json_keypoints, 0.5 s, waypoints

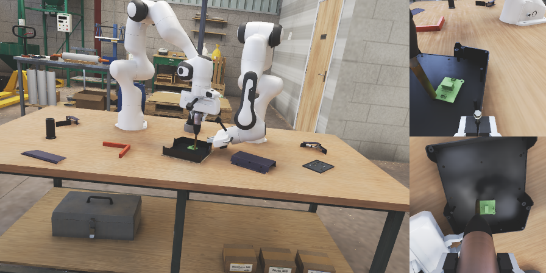R 380 33 180, 1 -1 -100, -45 -89 1, 37. L 320 102 56, -15 -93 -34, -99 17 0, 2. Camera 1781 46 527, -95 2 -30, -1 99 10
{"right": {"points": [379.7, 33.8, 300.3, 393.1, 58.3, 180.2, 367.5, 7.3, 180.5]}, "left": {"points": [338.7, 213.2, 96.7, 309.2, 103.7, 56.0, 331.2, 100.0, 56.1]}}

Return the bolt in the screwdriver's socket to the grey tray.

{"right": {"points": [379.4, 34.3, 300.1, 394.3, 51.8, 180.0, 365.6, 14.5, 180.2]}, "left": {"points": [337.9, 213.3, 94.5, 309.8, 103.7, 53.3, 329.6, 100.5, 53.3]}}
